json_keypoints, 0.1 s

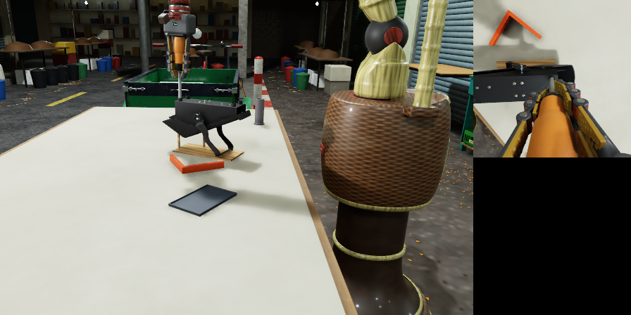R 680 16 263, 3 -2 -100, 92 -40 3, 25. Base. Camera 457 1288 400, 3 -95 -31, -100 -3 1
{"arm": {"points": [676.1, 18.4, 382.5, 658.8, 24.7, 261.8, 700.2, 6.9, 263.3]}, "base": [0.0, 0.0, 0.000]}

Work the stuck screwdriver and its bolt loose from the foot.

{"arm": {"points": [662.3, 21.7, 351.7, 662.1, 20.2, 230.9, 686.8, 9.4, 234.1]}, "base": [0.0, -0.2, 0.000]}
